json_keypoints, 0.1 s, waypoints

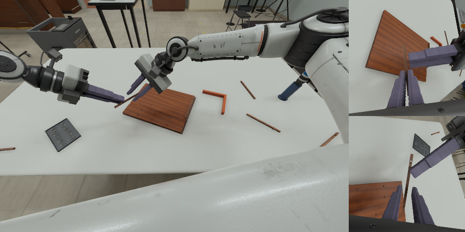R 516 81 135, 12 71 -70, 61 50 61, 23. L 489 128 146, 12 -70 -70, -13 -71 69, 7. Base. Head -12 55. Camera 140 -15 482, 56 -12 -82, -21 -98 0
{"right": {"points": [501.6, -4.1, 218.4, 502.7, 69.7, 121.4, 529.4, 91.4, 147.9]}, "left": {"points": [474.3, 212.9, 230.3, 486.9, 119.0, 155.5, 490.3, 137.8, 137.1]}, "base": [0.0, 0.0, 0.000], "head": [-0.209, 0.962]}

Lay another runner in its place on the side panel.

{"right": {"points": [502.4, 1.1, 211.8, 503.4, 74.9, 114.8, 530.1, 96.6, 141.3]}, "left": {"points": [473.4, 213.3, 230.8, 487.3, 122.2, 153.3, 489.9, 136.5, 139.5]}, "base": [0.0, 0.1, 0.000], "head": [-0.208, 0.961]}
